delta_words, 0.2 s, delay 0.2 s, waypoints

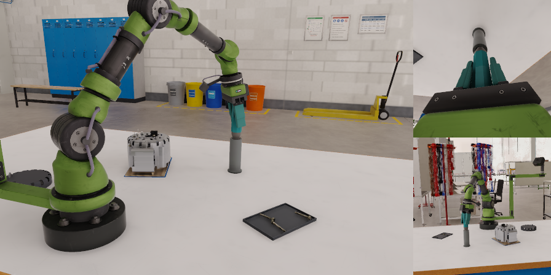R 103 214 991, 20 98 8, -27 -2 96, 36. Camera 383, 0 26 97, 100 -1 0

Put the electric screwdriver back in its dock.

R left 1 down 4 tipaway 0 close 10
